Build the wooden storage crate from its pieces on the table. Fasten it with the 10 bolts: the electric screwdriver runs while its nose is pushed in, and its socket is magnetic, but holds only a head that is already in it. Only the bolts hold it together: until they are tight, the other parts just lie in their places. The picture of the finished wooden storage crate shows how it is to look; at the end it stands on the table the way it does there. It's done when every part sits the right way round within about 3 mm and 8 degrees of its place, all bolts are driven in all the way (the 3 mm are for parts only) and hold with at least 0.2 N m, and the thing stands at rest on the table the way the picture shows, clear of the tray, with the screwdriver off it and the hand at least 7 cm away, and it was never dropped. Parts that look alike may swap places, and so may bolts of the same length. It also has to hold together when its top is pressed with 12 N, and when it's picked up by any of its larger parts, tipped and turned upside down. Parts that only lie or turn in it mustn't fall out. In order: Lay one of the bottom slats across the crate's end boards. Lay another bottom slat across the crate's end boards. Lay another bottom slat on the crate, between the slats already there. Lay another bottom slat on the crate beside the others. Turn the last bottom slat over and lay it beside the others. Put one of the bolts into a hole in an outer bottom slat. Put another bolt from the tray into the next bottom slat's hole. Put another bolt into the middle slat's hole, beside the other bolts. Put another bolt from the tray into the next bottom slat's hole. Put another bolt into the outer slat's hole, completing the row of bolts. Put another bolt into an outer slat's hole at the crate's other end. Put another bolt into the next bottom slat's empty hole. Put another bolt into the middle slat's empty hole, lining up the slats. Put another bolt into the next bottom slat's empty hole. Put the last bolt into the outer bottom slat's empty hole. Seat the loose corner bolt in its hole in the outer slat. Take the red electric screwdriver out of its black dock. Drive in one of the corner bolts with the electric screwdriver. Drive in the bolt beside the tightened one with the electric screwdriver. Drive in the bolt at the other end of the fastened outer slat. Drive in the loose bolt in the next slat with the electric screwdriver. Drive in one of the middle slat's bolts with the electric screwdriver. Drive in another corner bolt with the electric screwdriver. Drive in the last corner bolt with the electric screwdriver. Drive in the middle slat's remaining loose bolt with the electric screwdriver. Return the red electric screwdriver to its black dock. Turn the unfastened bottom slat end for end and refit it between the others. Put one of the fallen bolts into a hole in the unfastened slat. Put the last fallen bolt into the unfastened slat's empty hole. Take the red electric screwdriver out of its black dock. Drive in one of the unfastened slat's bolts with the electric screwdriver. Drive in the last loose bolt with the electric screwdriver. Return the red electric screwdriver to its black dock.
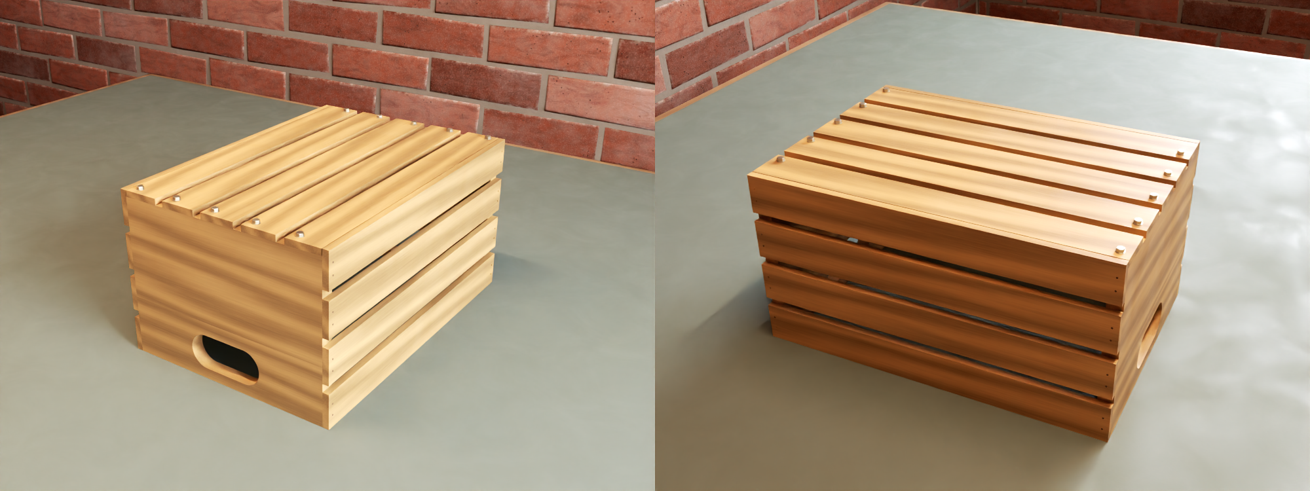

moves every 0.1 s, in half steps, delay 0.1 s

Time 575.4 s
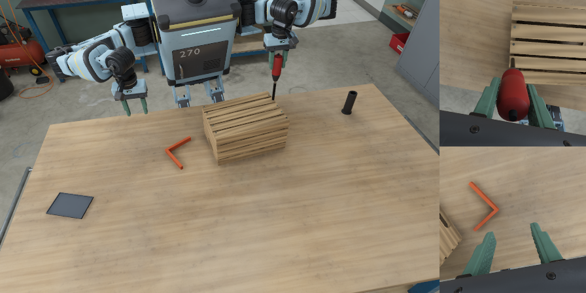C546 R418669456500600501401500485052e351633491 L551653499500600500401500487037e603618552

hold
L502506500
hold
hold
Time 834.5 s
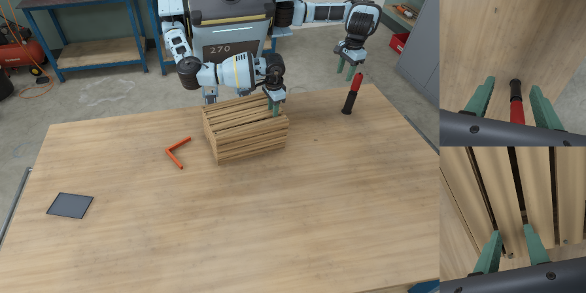C546 R547692478507600501469501595033e468646486 L622670504500600499471501596052e652633573

hold
hold
hold
hold
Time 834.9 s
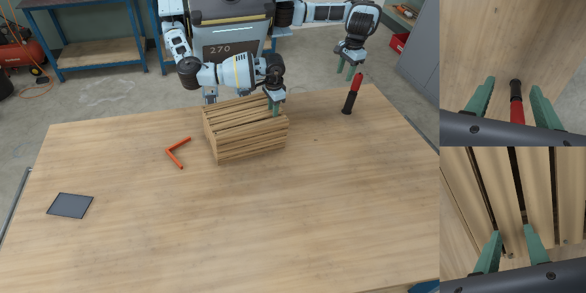C546 R547692478507600501469501595033e468646486 L622670504500600499471501596052e652633573

hold
hold
hold
hold
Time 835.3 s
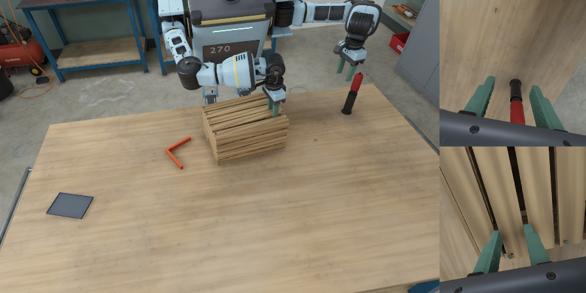C546 R547692478507600501469501595033e468646486 L622670504500600499471501596052e652633573

hold
hold
hold
hold
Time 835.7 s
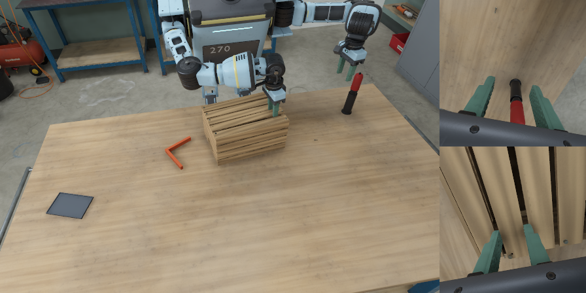C546 R547692478507600501469501595033e468646486 L622670504500600499471501596052e652633573

R500500500
R500502500
hold
R500502500
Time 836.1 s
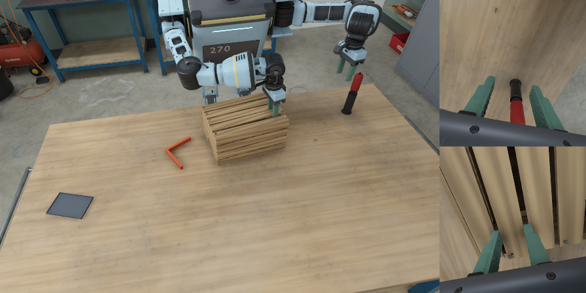C546 R547692478507600501469501595033e468647486 L622670504500600499471501596052e652633573

hold
hold
hold
hold
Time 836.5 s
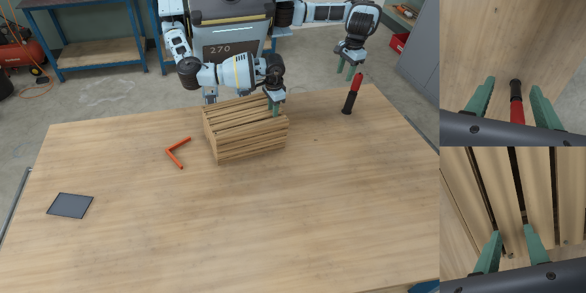C546 R547692478507600501469501595033e468647486 L622670504500600499471501596052e652633573

hold
hold
hold
hold
hold
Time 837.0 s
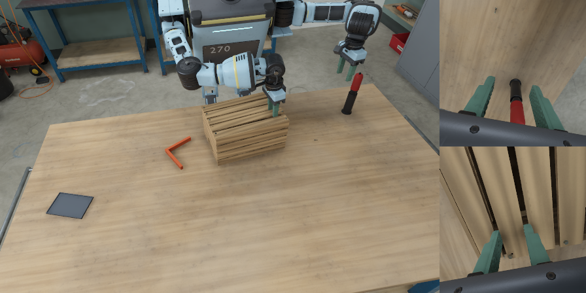C546 R547692478507600501469501595033e468647486 L622670504500600499471501596052e652633573

hold
hold
hold
hold
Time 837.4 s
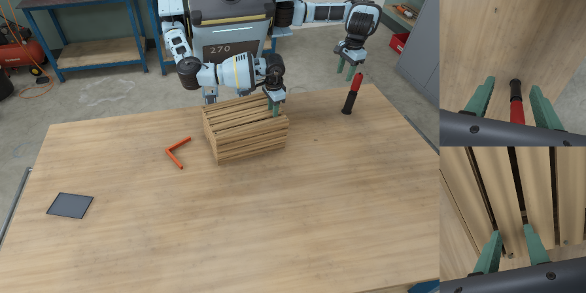C546 R547692478507600501469501595033e468647486 L622670504500600499471501596052e652633573

hold
hold
hold
hold
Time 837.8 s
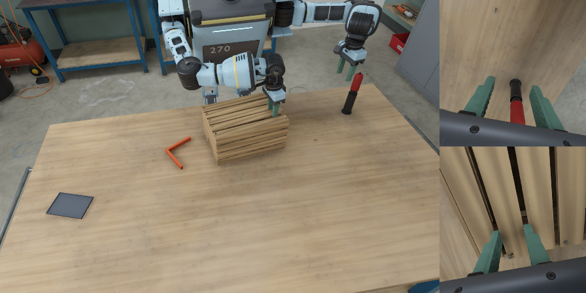C546 R547692478507600501469501595033e468647486 L622670504500600499471501596052e652633573

hold
hold
hold
hold
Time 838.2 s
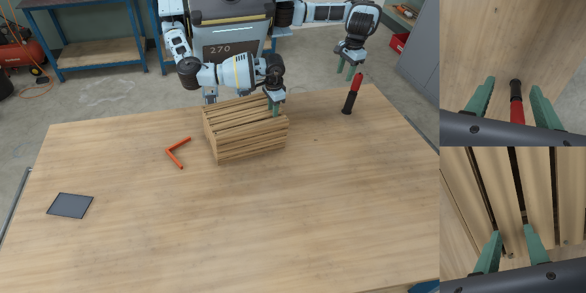C546 R547692478507600501469501595033e468647486 L622670504500600499471501596052e652633573

hold
hold
hold
hold
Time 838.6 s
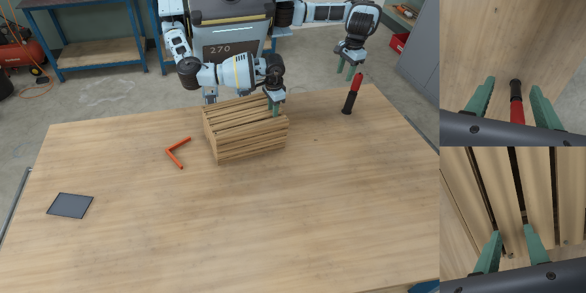C546 R547692478507600501469501595033e468647486 L622670504500600499471501596052e652633573

hold
hold
hold
hold
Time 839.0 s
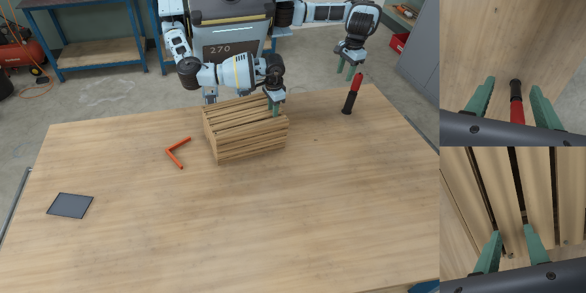C546 R547692478507600501469501595033e468647486 L622670504500600499471501596052e652633573

hold
hold
hold
hold
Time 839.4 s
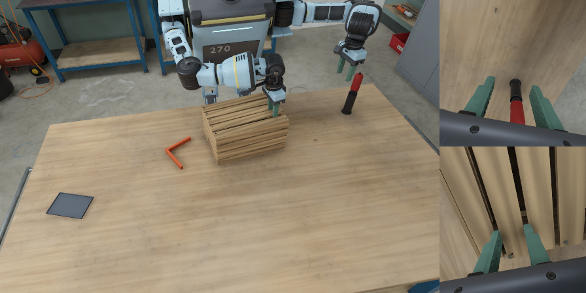C546 R547692478507600501469501595033e468647486 L622670504500600499471501596052e652633573

hold
hold
R500500500500500500514
R500500500500500500509
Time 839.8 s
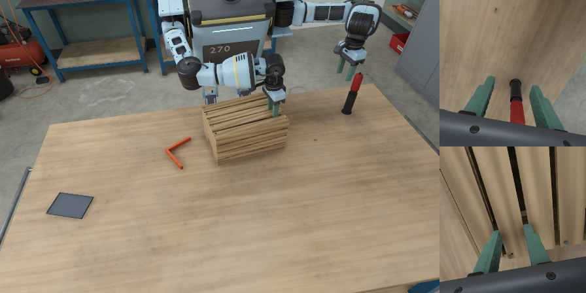C546 R547692478507600501469501595033e468647486 L622670504500600499471501596052e652633573

hold
hold
hold
R500498500
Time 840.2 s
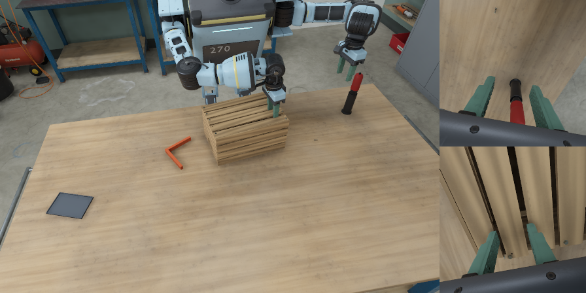C546 R547692478507600501469501595042e468647486 L622670504500600499471501596052e652633573

R500492500
R500488500
R500488500
R502492498500500504500
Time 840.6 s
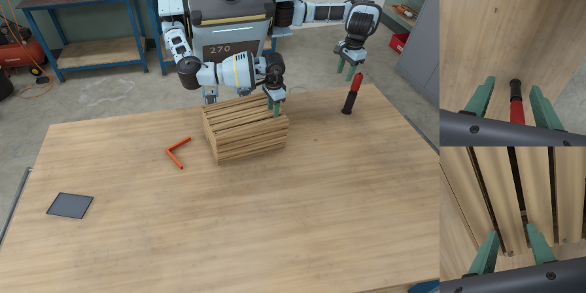C546 R547691477507600501469501595042e468646486 L622670504500600499471501596052e652633573

R502496496499500508500
R501498494499502510500
R503498494499502508500
R502498496499500506500
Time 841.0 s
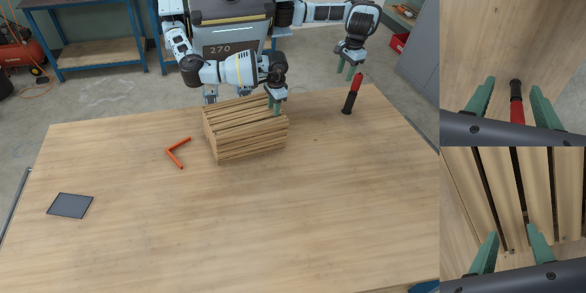C546 R548690477502600501469500595042e471644487 L622670504500600499471501596052e652633573

hold
hold
R500500500500500500460
R500500500500500500460
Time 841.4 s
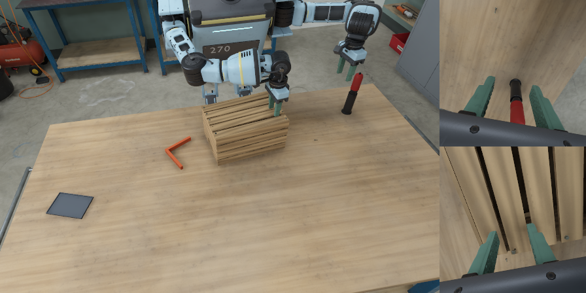C546 R548689476499600500469500595042e473643487 L622670504500600499471501596052e652633573

R500500500500500498463
hold
R500500500500500500500
hold
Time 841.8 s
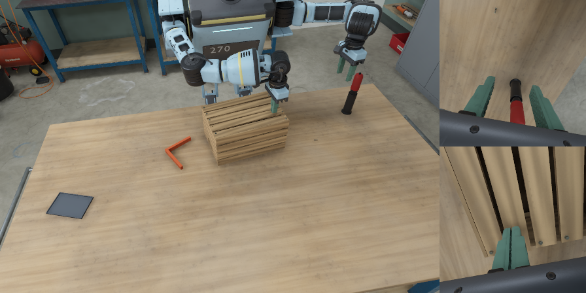C546 R548689476500600500469500595000e472643487 L622670504500600499471501596052e652633573

hold
hold
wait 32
R500504500
R500514500
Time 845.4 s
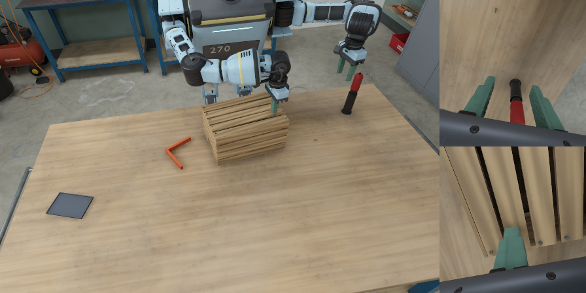C546 R548689476500600500469500595000e473643487 L622670504500600499471501596052e652633573

R500522500
R500524498
R500522498
R500524498
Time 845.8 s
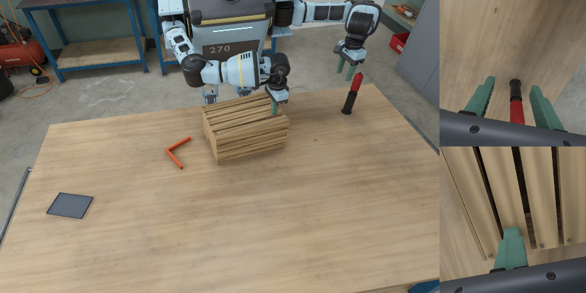C546 R548692476501600499469501595000e472645487 L622670504500600499471501596052e652633573

hold
hold
hold
hold
